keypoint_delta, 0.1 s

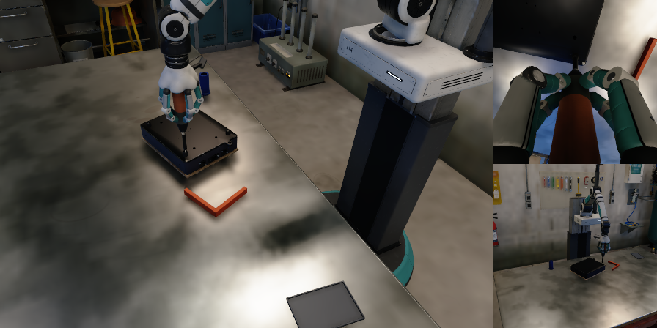R -169 561 865, -2 100 -1, 2 -1 -100, 30, tips 0 -22 146, 22 -7 145, 14 19 146, -14 19 146, -22 -7 146. Base. Camera 773, 2 65 76, 100 -2 0

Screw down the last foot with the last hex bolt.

R500500500501500485499500515t497522486i477507485m481477482r516471479l531512478 B500500500
